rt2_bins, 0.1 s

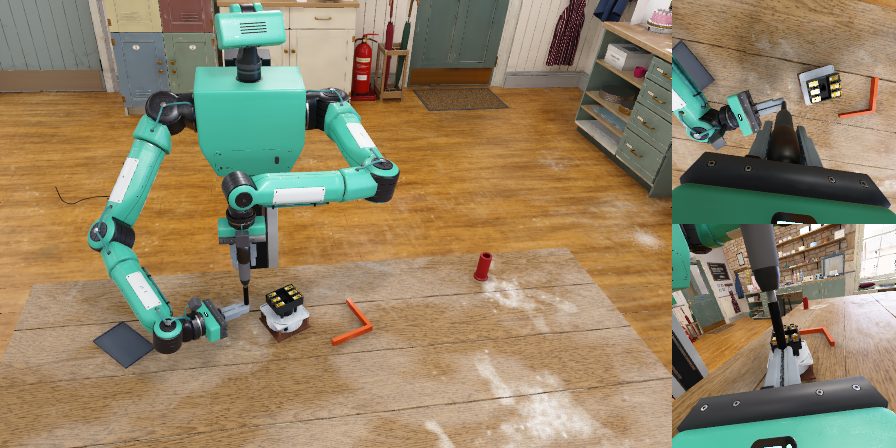R 576 -53 129, -44 90 -8, 90 44 0, 2. L 572 -45 289, 0 0 -100, 0 100 0, 34. Base. Camera 1636 -33 1166, -80 16 -58, 16 99 5

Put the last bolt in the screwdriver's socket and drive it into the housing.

0 128 128 127 128 128 128 255 128 128 128 128 128 128 197 128 128 128
